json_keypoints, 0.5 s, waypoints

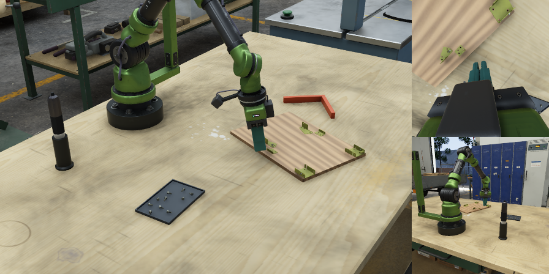R 450 -19 819, 13 9 -99, 61 -79 1, 6. Camera 1064 -1059 1503, -53 70 -48, 80 59 -2
{"arm": {"points": [434.7, -29.7, 937.5, 442.2, -8.5, 818.9, 458.1, -29.1, 819.1]}}

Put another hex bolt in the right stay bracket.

{"arm": {"points": [470.9, 50.9, 917.0, 462.4, 56.3, 797.0, 475.1, 40.7, 797.1]}}
